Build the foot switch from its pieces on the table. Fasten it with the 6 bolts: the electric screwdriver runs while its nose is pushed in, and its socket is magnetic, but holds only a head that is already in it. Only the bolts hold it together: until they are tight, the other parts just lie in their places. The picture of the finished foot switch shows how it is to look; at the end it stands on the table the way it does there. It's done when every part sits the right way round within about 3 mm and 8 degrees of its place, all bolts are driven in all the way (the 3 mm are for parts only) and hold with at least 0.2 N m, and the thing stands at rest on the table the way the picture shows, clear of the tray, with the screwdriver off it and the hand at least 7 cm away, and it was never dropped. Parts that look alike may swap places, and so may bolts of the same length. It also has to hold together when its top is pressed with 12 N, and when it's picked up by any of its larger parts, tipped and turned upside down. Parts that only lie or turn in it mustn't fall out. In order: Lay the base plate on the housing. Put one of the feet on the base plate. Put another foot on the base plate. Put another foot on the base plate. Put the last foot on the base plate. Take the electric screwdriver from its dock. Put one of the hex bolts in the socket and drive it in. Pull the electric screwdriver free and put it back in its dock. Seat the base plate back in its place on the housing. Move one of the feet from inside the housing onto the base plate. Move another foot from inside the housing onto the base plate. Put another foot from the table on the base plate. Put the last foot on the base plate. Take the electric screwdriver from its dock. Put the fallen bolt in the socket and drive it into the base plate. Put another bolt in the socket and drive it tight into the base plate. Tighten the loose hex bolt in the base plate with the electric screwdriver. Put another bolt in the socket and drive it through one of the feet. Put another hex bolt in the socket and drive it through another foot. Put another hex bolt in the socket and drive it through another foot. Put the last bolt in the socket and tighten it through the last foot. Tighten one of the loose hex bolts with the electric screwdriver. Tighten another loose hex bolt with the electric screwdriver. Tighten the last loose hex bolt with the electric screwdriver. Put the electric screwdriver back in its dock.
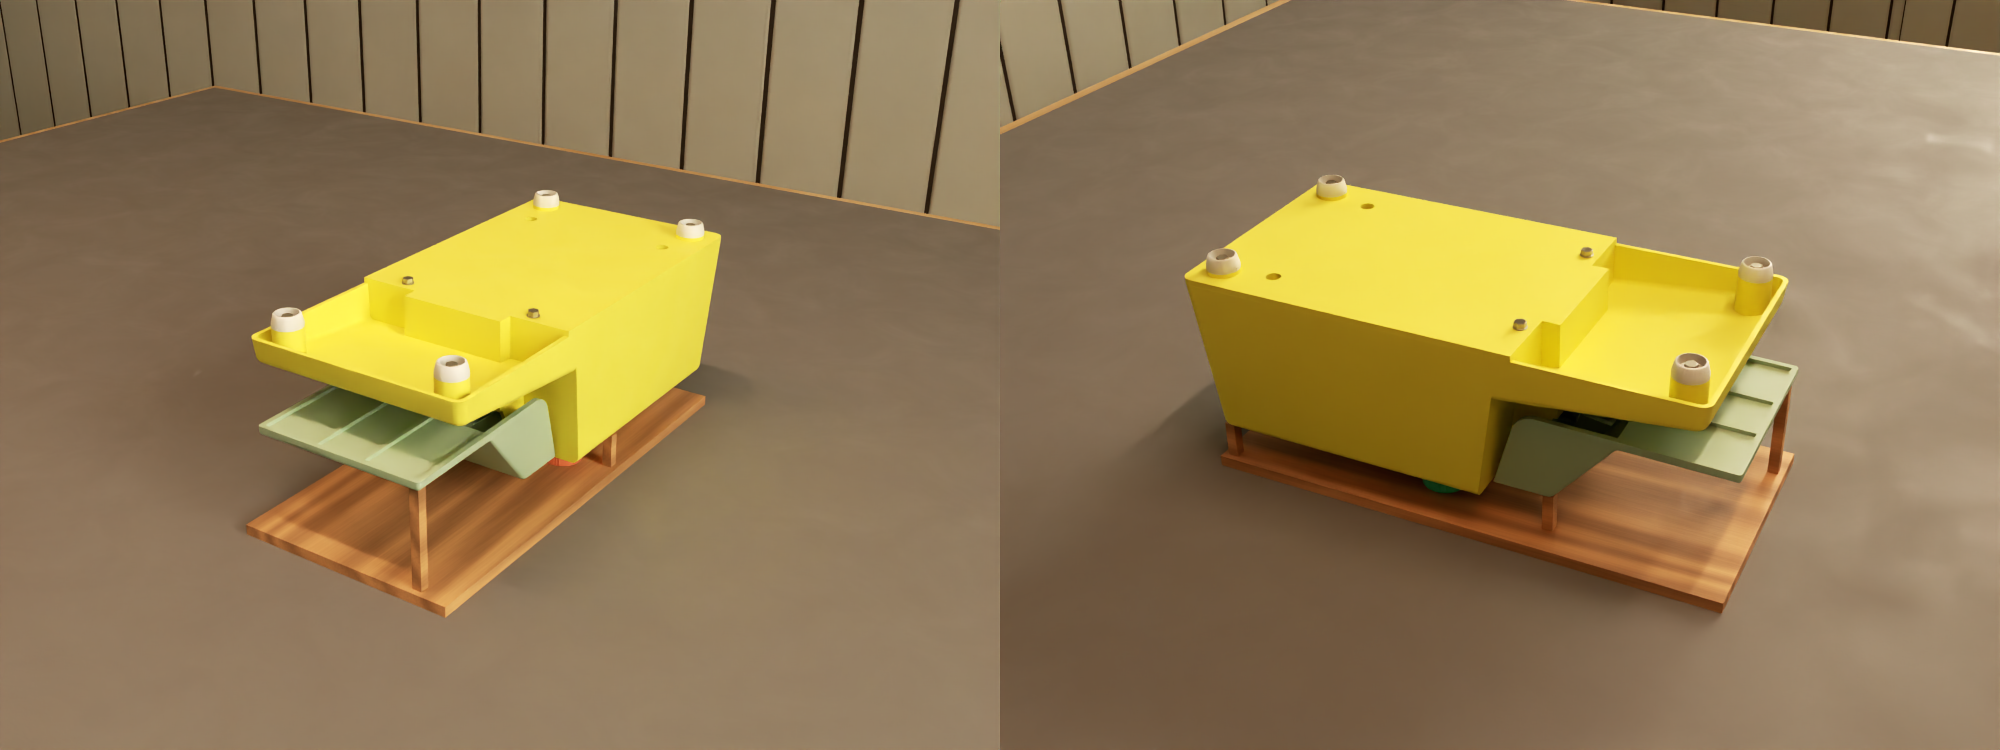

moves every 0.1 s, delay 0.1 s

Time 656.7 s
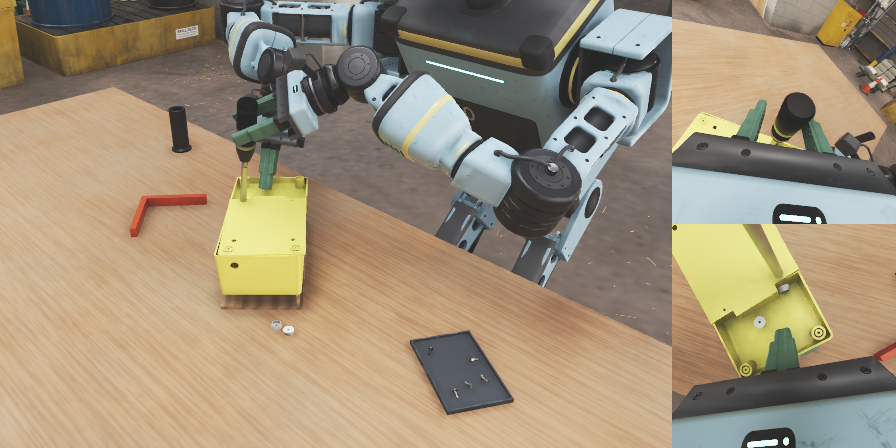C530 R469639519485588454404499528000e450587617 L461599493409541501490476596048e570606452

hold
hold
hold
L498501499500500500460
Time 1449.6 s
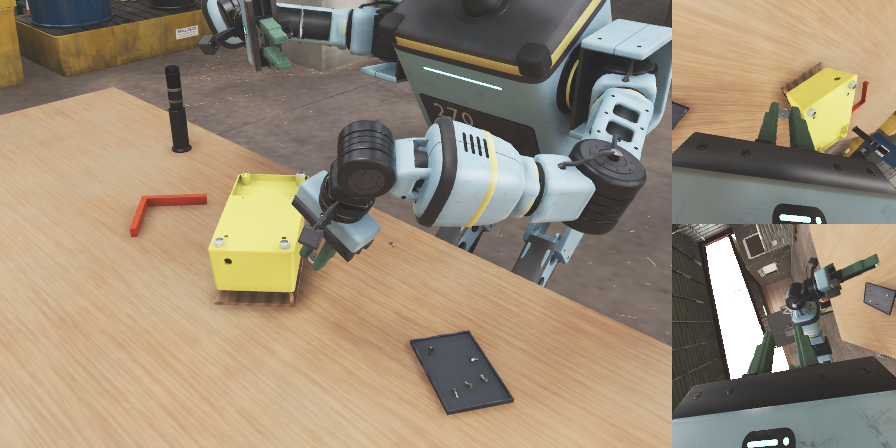C530 R483569488536507407503600509028e450584613 L494629447466586538437450559016e585597439

R508517491498502507500 L509480508502520524500
R508517492 L509480508501519525500
R508519492500500501500 L509482508501517524500
R507515492 L508481507500514523500
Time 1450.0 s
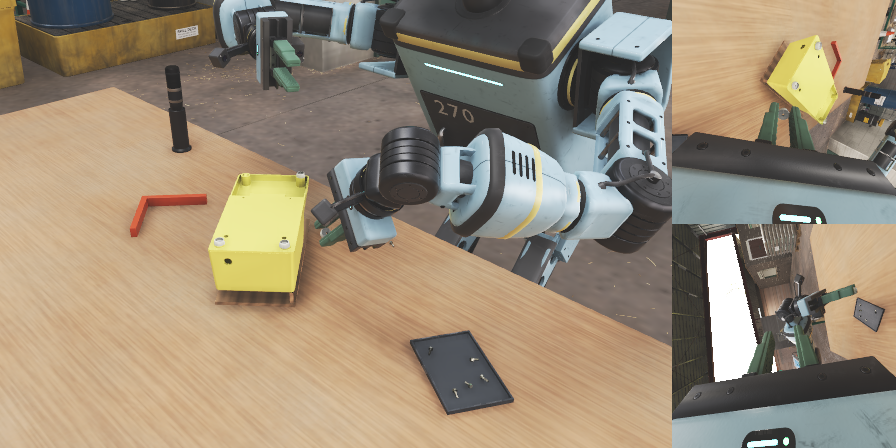C530 R487576485533508406494600506028e450578611 L498621451452570552477432570016e596602436

R507514493e505468492 L507483507499512521500
R507513494e509456491 L508483508499512522500e515516500
R507515494 L509481508498512526500
R507520492 L510484509498512527500
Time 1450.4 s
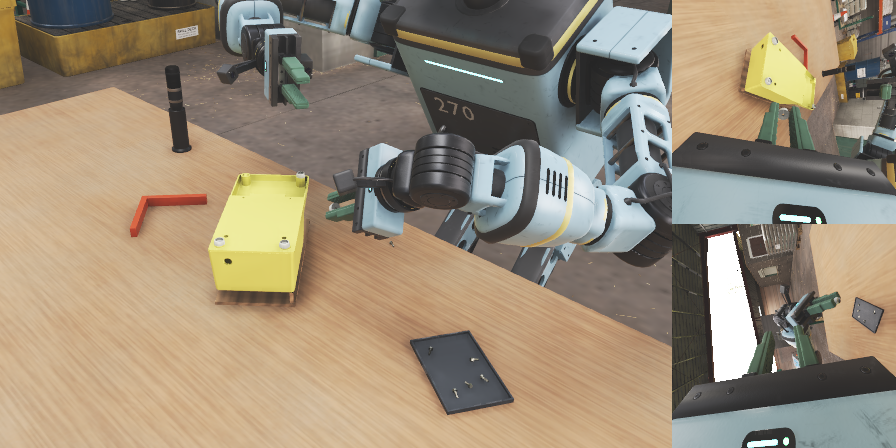C530 R490582482534507406494600506028e452566607 L501613454441553561515432572016e604608436

R508514490 L508476509497510529500
R508515490e502496483 L508480511496509530500
R509511491e501498485 L507480512495507530500
R508507492 L506480513495505530500
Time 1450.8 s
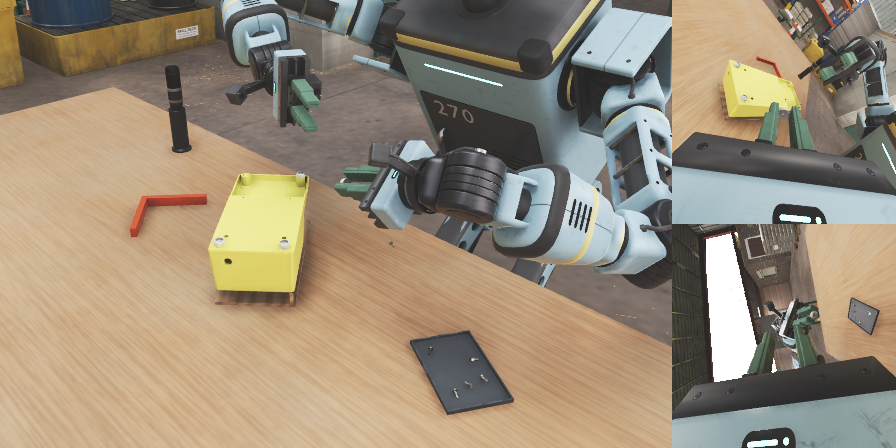C530 R494589477534508406494600506028e454562601 L505604458433528569552451570016e610618437

R506504494 L504479514495504531500
R504503497 L501481515495503529500
R502500499 L497482516496501526500
L494486516497500520500
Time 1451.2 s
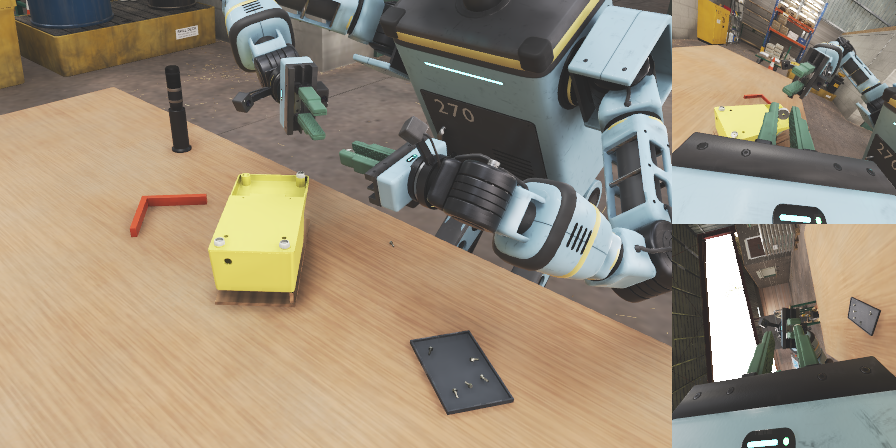C530 R496590475534508406494600506028e455560596 L506595465430503571570484570016e611628442

L492491515498500514500
L492494512498500508500
L493497509
L495499505500500501500
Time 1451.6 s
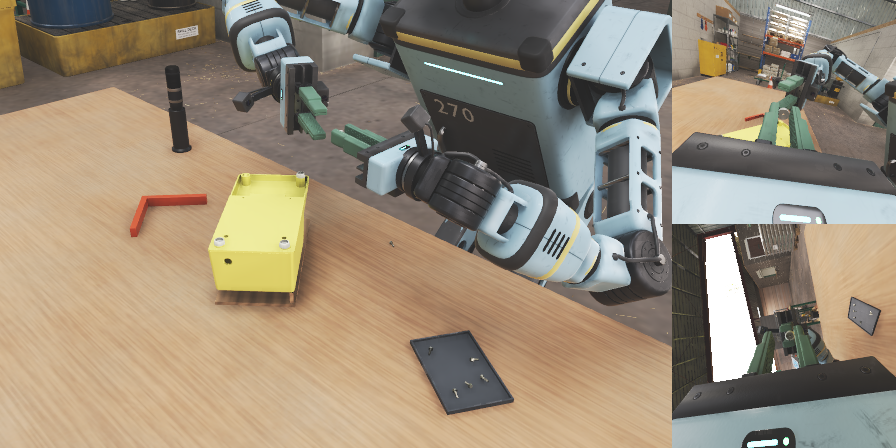C530 R496590475534508406494600506028e455560596 L503591471430492571571499570016e607634447

hold
hold
L500500500
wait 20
R500501499
R502501497
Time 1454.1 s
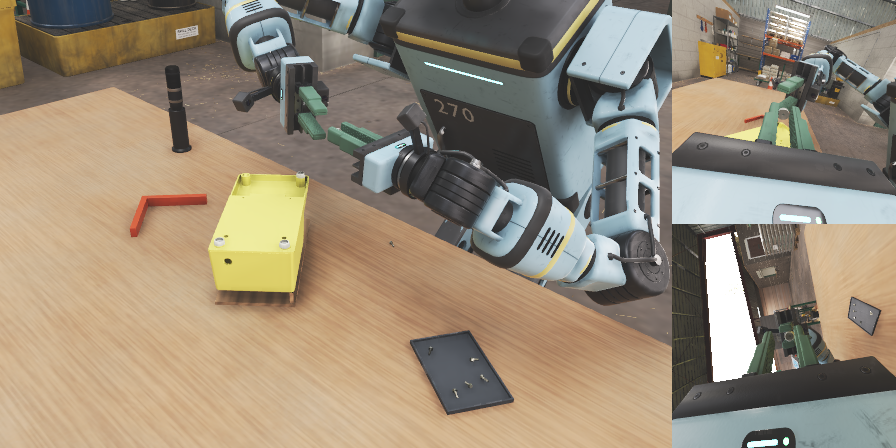C530 R496590475534508406494600506028e455560596 L502591471430491571571500570016e606635447

R504502495
R506503493
R506504492
R506503493e502499490
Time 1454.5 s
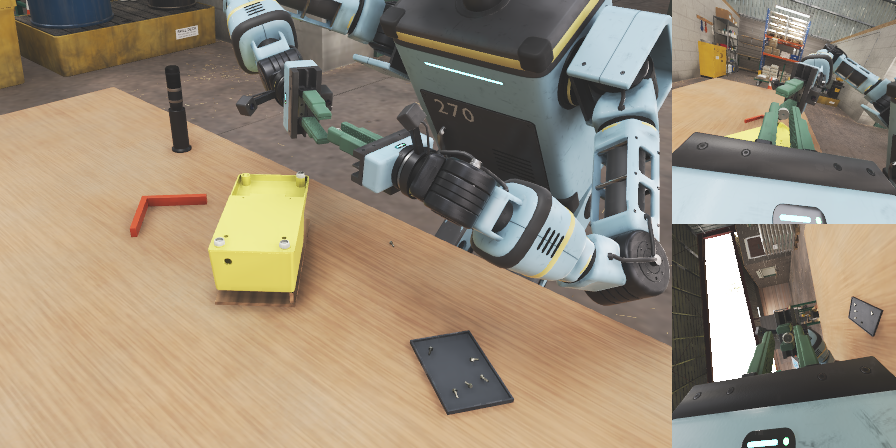C530 R498591473534508406494600506028e455559593 L502591471430491571571500570016e606635447

R505502494e501502493
R503501497
R501501499e499503499
hold
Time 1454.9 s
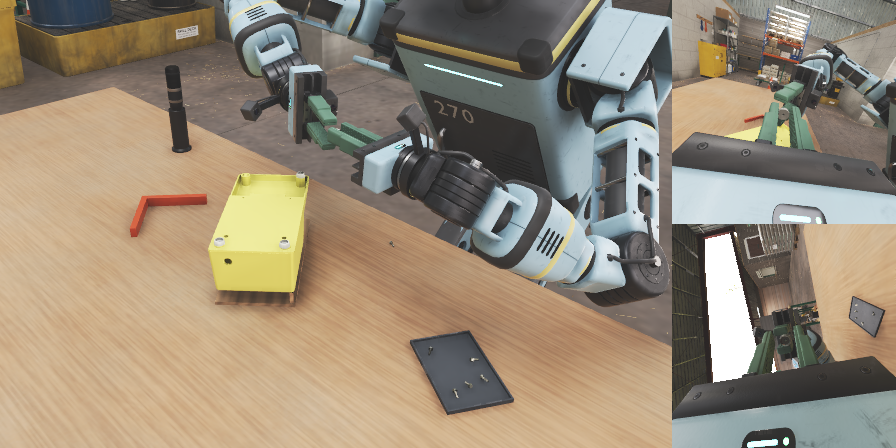C530 R500592471534508406494600506028e456560590 L502591471430491571571499570016e606635447

R500500500
hold
R500500500500500500495
R500500500
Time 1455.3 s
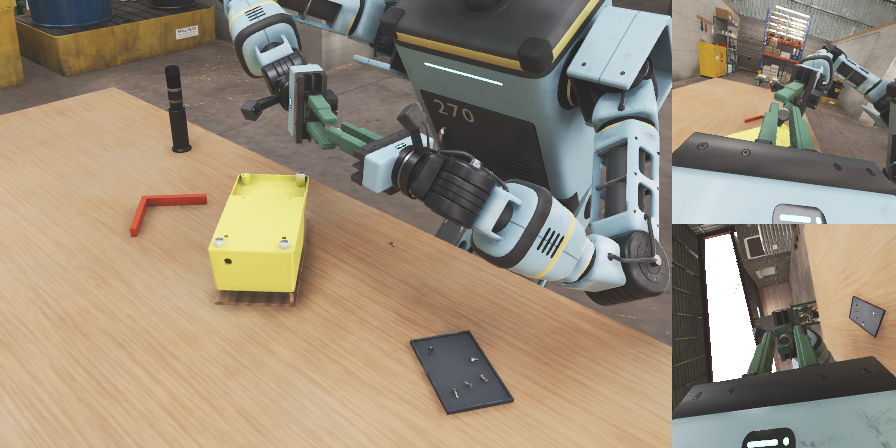C530 R500592471534508406494600506028e456560590 L502591471430491571571500570016e606635447

hold
R500500500500500500495
hold
R500500500500500500495
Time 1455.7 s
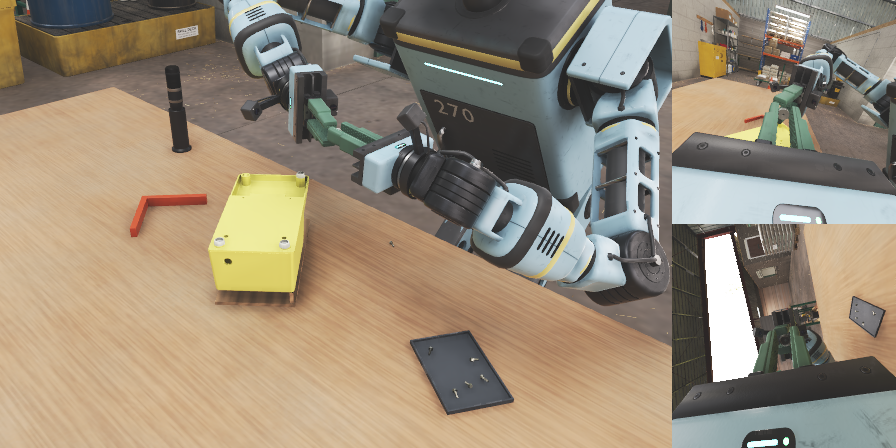C530 R500592471534508406494600506018e456560590 L502591471430491571571500570016e606635447

hold
R500500500500500500495
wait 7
L500500500500500500515
L500500500500500500512
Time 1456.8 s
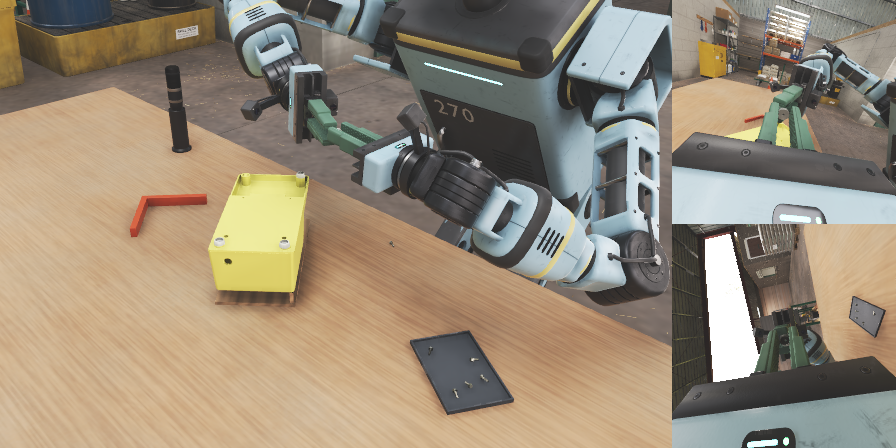C530 R500592471534508406494600506015e456560590 L502591471430491571571500570016e606635447

hold
hold
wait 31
R499500500 L501500499
R496499501501500501500 L504501497
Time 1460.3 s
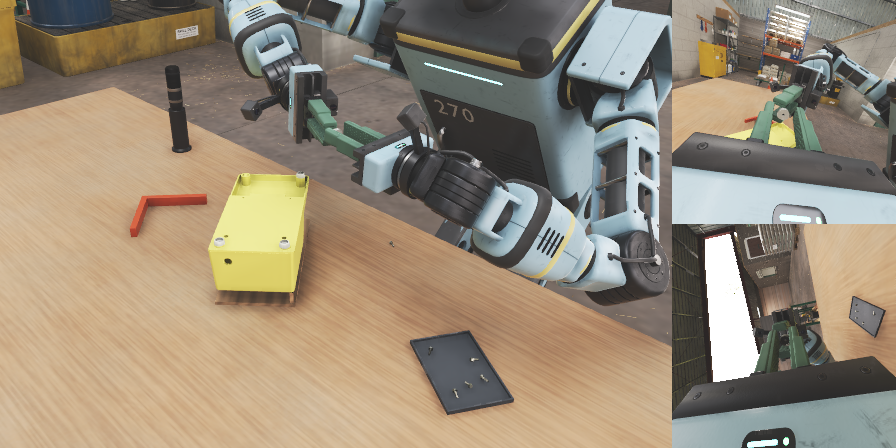C530 R500592471534508406494600506015e456560590 L502591471430491571571500570028e606635447

R489500503502501504500 L508499492
R480500504503501508500 L514496487
R470501504506500513500 L519490482
R461503505509500517500 L522482478
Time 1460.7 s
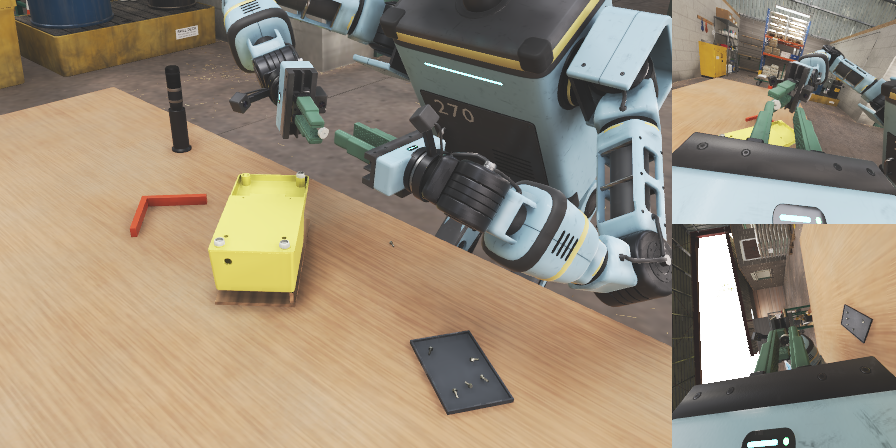C530 R493592472532514406485598510015e455560593 L507590467430491571571500570028e608634446

R453505508510501521500 L523474477
R450508512511500523500e494517517 L521466479
R453511518513498524500 L518464482
R458514523514497523500 L515467486
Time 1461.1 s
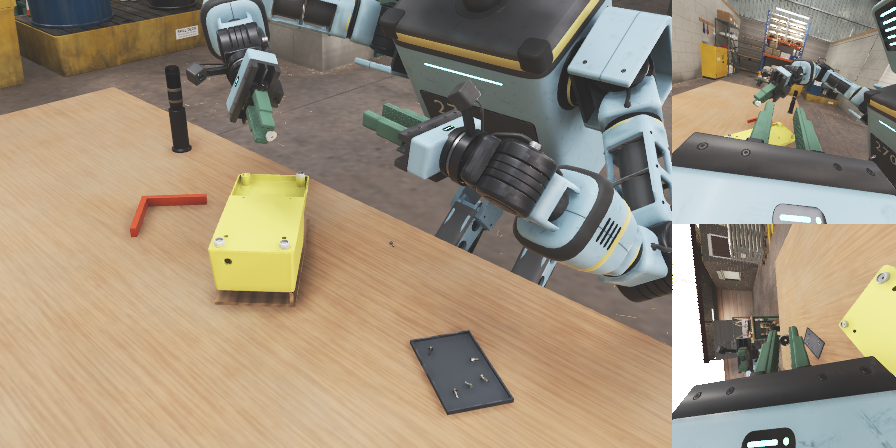C530 R473595476524538410456586524015e452567601 L516577458430491571571500570028e613628442

R463517530514496523500 L510474490
R469521537514495523500 L506482494
R477524541515494522500e503492522 L503490497
R485526543516493521500
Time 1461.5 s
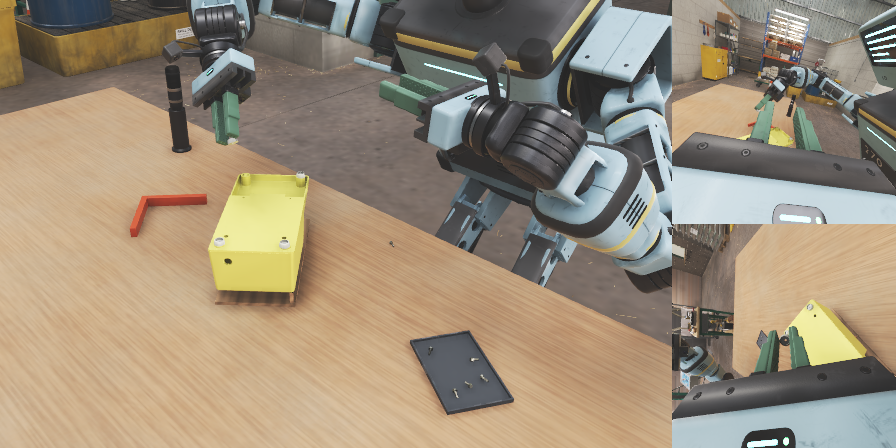C530 R458603491512562422428559536015e452568609 L520567454430491571571500570028e613621438

R494528545517492520500e503499521
R500530546518491519500
R504530544517490518500
R508529541516490517500e500507514
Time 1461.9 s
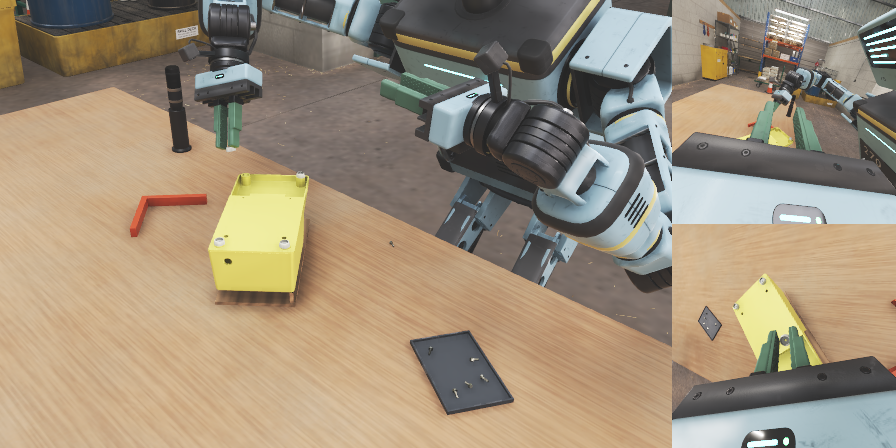C530 R456615510499581441410526536015e454567619 L520567453430491571571500570028e613621438

R509528535515491514500
R508525527512493510500 L500500500
R506520517508496506500
R503512508504498503500
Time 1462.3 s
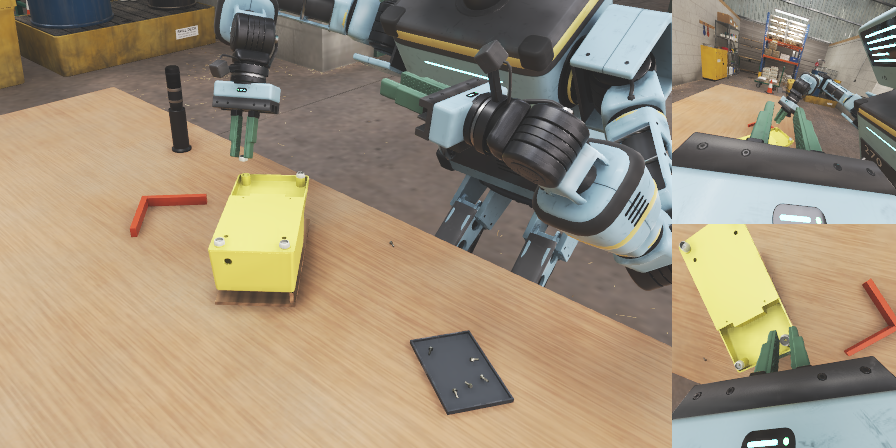C530 R459626524489590457404502528015e454569623 L520567454430491571571500570028e614621438

R501506503502499501500
hold
hold
R500500500
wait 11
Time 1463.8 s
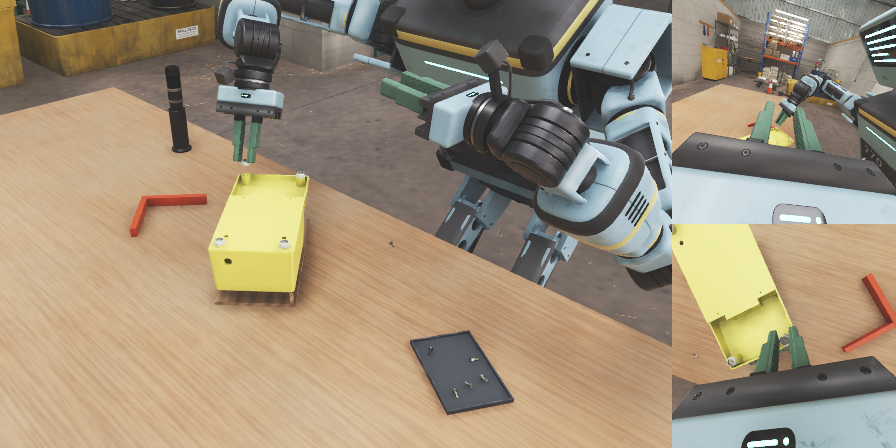C530 R460628525488590459404500527015e454570623 L520567454430491571571500570028e614620438

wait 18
R500501500
R500503500
R500506500
R499510499
R499511499
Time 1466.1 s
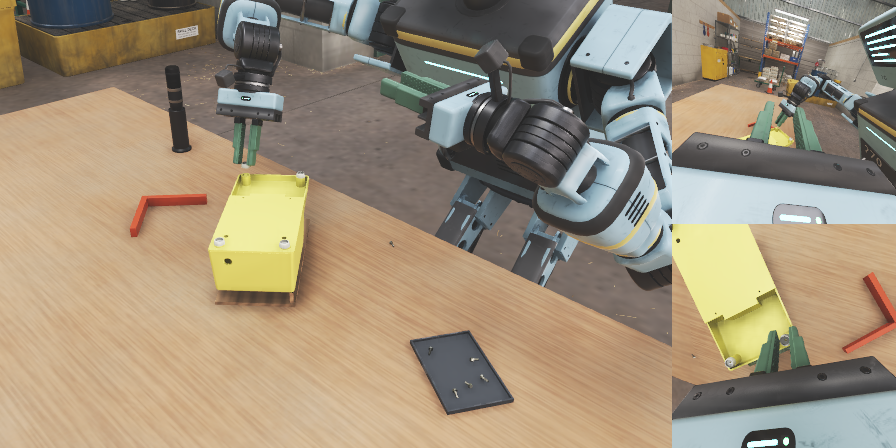C530 R460630525488590459404499527015e453570623 L520567454430491571571500570028e613620438

R499509499
R499506500
R500504500
R500502500
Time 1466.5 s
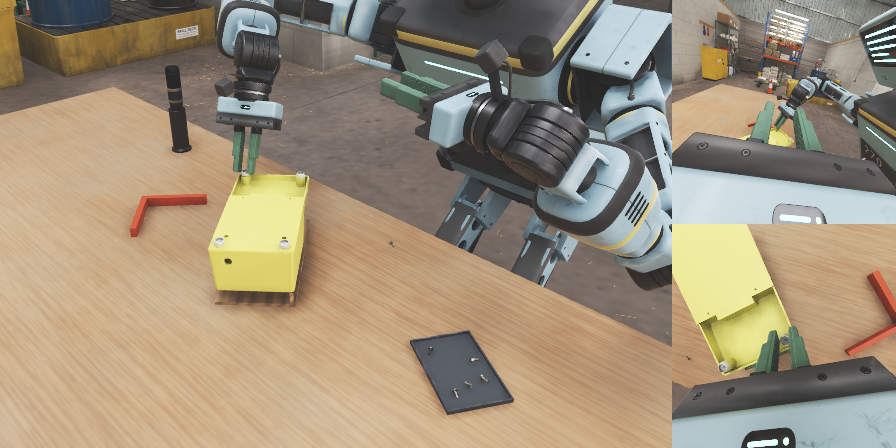C530 R459634525488590459404500527015e453572623 L520567454430491571571500570028e613620438

R500502500
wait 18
R500501501
hold
hold
R500501501501500500514
R500501501501500500513
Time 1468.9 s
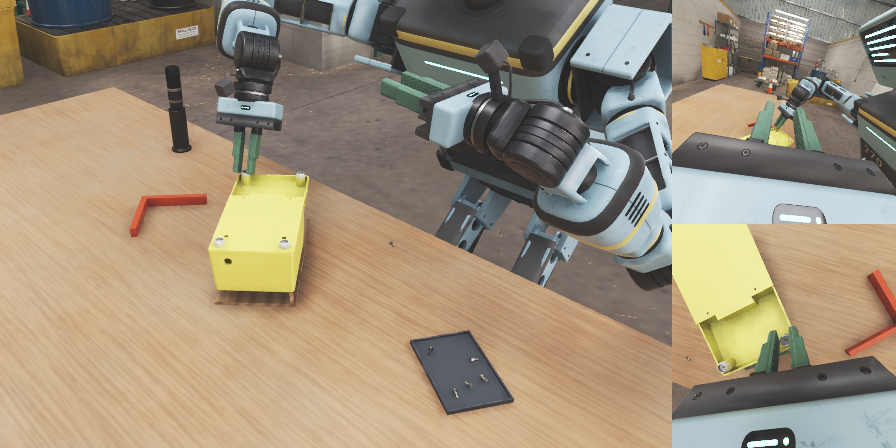C530 R459634525488590459404500527015e453572623 L520567453430491571571500570028e614620438

hold
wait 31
R500499500
R500497501
R500494502500501500500
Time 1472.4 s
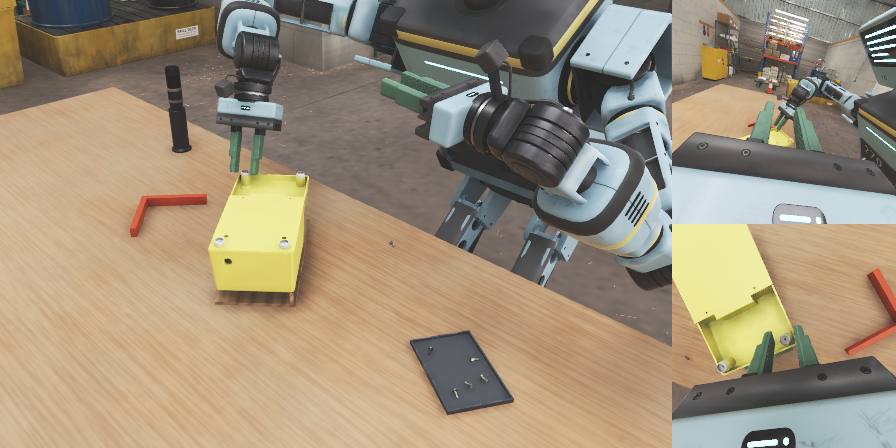C530 R459634525488591459404499527028e453572623 L520567454430491571571500570028e613620438

R500489507500503499500
R500485514501506498500
R500481524502510498500
R499478533503513497500e507507527
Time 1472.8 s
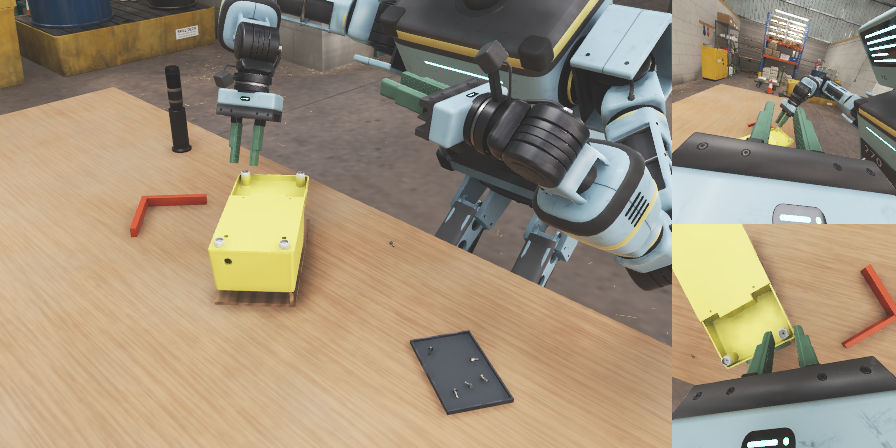C530 R459629528488591460405501531028e454571626 L520567453430491571571500570028e613620438

R497479540503516497500
R494483545503518497500e511516534
R491486547503518497500
R488490548503519497505
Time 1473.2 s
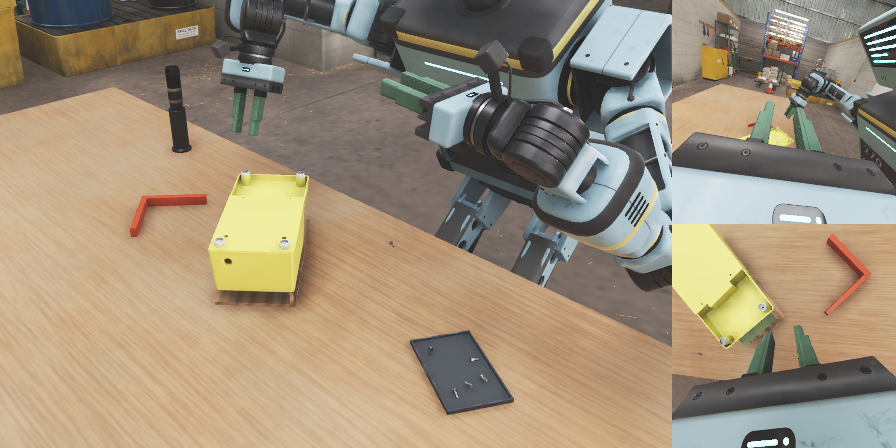C530 R458621545483593467415503552028e458575639 L520567453430491571571500570028e613621438

R486492548503519498500
R484494548503519498518
R483497548503519498500
R481498548502519499519
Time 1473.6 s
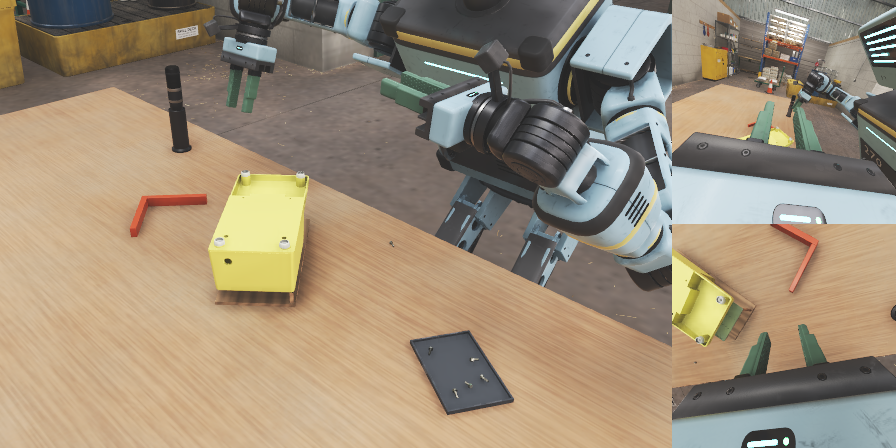C530 R452617565478595476433504574047e466582654 L520567453430491571571500570028e613621438

R480500547502519500500
R479501546502519500504
R478503545502519500500
R476504545502519501500
